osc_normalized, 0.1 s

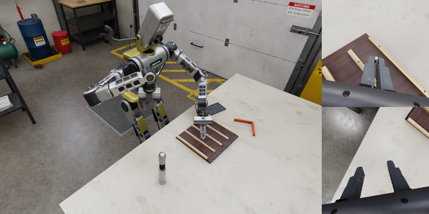R 328 -291 308, 0 0 -100, 76 65 0, 44. L 571 -89 89, 49 -59 -64, -82 -56 -11, 6. Base. Camera 929 -897 1011, -51 59 -63, 76 65 0

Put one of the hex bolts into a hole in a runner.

[0.000, 0.000, 0.000, 0.000, 0.000, 0.000, 0.19, 0.021, -0.055, -0.048, -0.023, 0.011, 0.004, 1.00, 0.000, 0.000, 0.000]
